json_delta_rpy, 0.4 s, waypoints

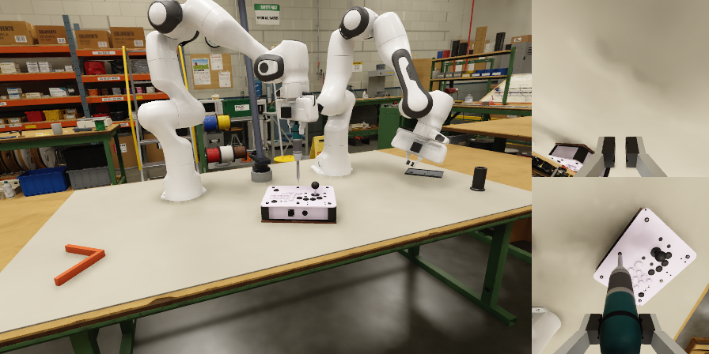R 338 35 1029, 0 1 -100, 98 17 0, 34. L 356 526 853, -10 -36 -93, 82 49 -29, 10. Camera 1278 -384 1172, -91 29 -29, 32 95 -5

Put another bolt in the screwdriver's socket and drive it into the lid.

{"right": {"position": {"x": -0.1, "y": 0.0, "z": 1.0}, "grip": 0.00}, "left": {"position": {"x": -67.4, "y": 136.9, "z": -30.8}, "rotation": {"roll": 18.0, "pitch": -4.2, "yaw": 14.5}}}
